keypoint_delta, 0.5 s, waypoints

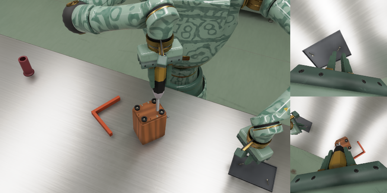R 43 609 549, 3 99 -13, -97 0 -25, 33. L 347 895 454, -1 100 0, -41 0 91, 16. Base. Camera 933, 0 78 63, 100 0 0

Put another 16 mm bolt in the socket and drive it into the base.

R500499500468500492532500509 L498503500503501499503500499 B500500500
